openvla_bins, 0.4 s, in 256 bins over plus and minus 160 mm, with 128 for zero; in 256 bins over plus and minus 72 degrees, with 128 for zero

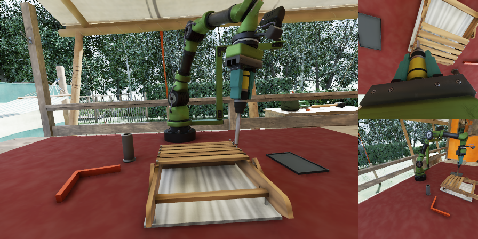R 170 -68 455, -5 99 10, -85 1 -52, 33. Camera 243, -5 -99 -16

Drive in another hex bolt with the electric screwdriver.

119 127 129 133 129 120 65
